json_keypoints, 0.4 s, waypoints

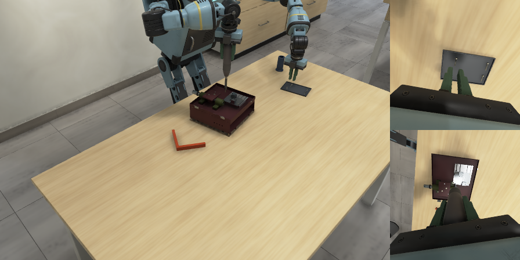R 460 -245 1091, 0 0 -100, 87 49 0, 36. L 542 241 819, 0 -1 -100, 99 14 0, 13. Base. Camera 1332 -1324 1768, -55 55 -62, 71 70 0
{"right": {"points": [459.4, -244.6, 1210.9, 435.4, -258.4, 1090.8, 484.3, -231.2, 1090.9]}, "left": {"points": [542.0, 242.2, 938.7, 557.9, 243.6, 818.6, 525.5, 239.0, 818.8]}, "base": [0.0, 0.0, 0.000]}

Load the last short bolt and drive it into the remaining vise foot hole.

{"right": {"points": [459.3, -244.9, 1209.4, 451.1, -249.7, 1089.3, 468.6, -240.0, 1089.4]}, "left": {"points": [541.2, 243.7, 927.7, 558.7, 245.2, 807.7, 523.3, 240.2, 807.7]}, "base": [-0.1, 0.1, 0.000]}
